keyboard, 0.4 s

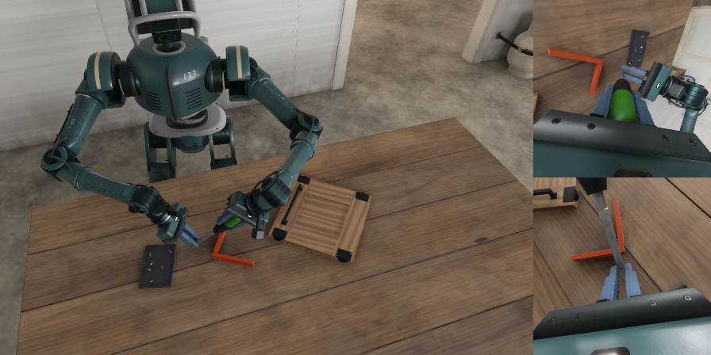R -215 1013 678, 56 83 -9, -16 0 -99, 12. L -107 898 660, -64 77 10, -76 -64 6, 32. Base. Camera 1847, 0 73 68, 100 0 0

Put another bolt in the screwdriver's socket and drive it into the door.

R> a1 r1 w1 L> d1 r1 x32
